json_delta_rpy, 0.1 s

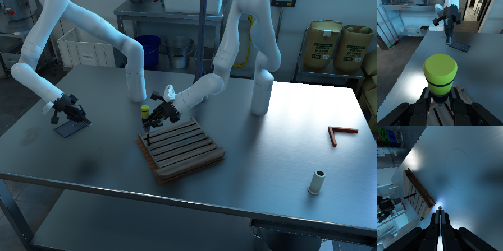R 473 -414 128, 0 71 -70, -27 -68 -68, 2. L 482 -124 177, 9 -81 -58, -99 -12 0, 31. Camera 1415 218 914, -78 -15 -61, -19 98 0

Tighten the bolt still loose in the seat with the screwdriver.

{"right": {"position": {"x": 2.0, "y": 3.8, "z": 0.4}, "rotation": {"roll": 1.1, "pitch": -2.6, "yaw": 2.1}, "grip": 0.00}, "left": {"grip": 0.00}}
